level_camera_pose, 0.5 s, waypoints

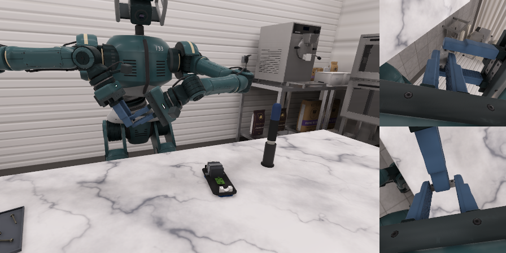R -179 192 636, 50 86 4, 7 0 -100, 35. L -165 193 637, -86 50 -6, -50 -87 -4, 11. Base. Camera 373, 1 31 95, 100 -4 0
R455548409550586504507500400035 L459548409414550494450413496011 B500500500

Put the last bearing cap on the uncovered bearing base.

R455547409550586504507500400048 L459548409414550494450413496000 B500499500
